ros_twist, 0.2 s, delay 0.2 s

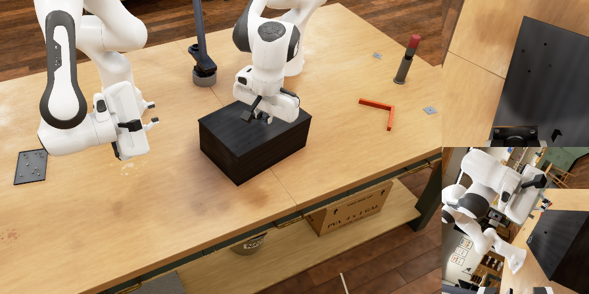R 449 -343 290, 0 100 0, 50 0 -87, 30. L 524 -32 222, 0 1 -100, -88 -47 -1, 19. Camera 1279 -528 998, -64 30 -71, 43 91 0

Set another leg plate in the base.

right_twist: {linear: {x: 0.000, y: 0.000, z: 0.000}, angular: {x: 0.00, y: 0.00, z: 0.00}}
right_gripper: {position: 0.030}
left_twist: {linear: {x: 0.012, y: -0.117, z: -0.042}, angular: {x: 0.02, y: 0.02, z: 0.52}}
left_gripper: {position: 0.014}
